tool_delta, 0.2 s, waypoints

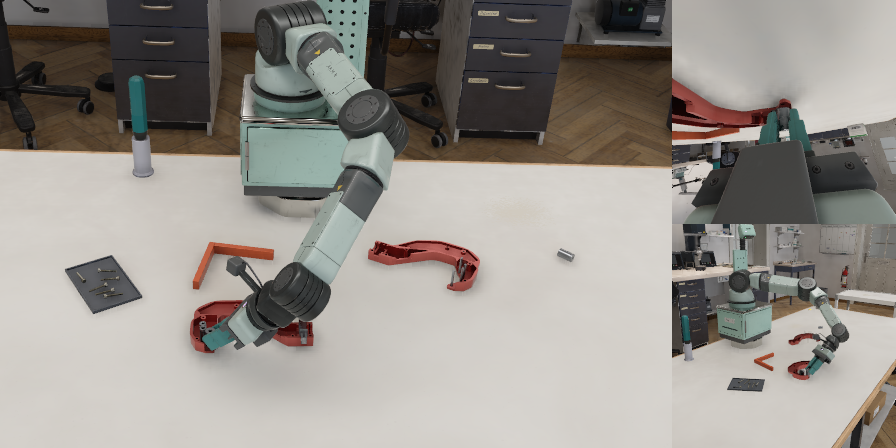R -153 1053 1202, -64 71 30, -42 1 -91, 17. Camera 1091, 3 56 83, 100 -5 0

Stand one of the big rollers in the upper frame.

R501500503500500500495
